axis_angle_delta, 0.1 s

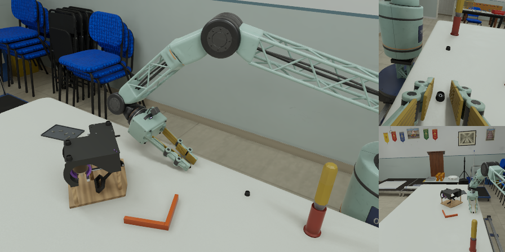R 318 -653 787, 0 90 -44, 100 0 0, 34. Base. Camera 1094 -139 1461, -73 -48 -49, -55 83 2

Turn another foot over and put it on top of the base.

position: 0.0 0.0 0.1; rotation: -1.00 0.02 0.00 3.1
base: 0.0 0.0 0.0
